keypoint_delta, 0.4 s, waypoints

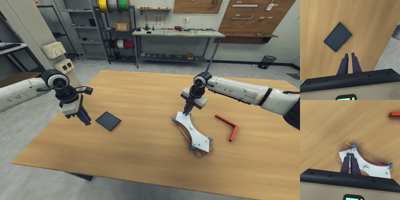R 231 508 407, -3 100 6, 65 7 -76, 6. L -332 452 306, 0 100 0, 35 0 -94, 14. Base. Head 0 44. Camera 571, 0 69 72, 100 0 0

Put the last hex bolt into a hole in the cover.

R500502501502500495495499503 B500500500
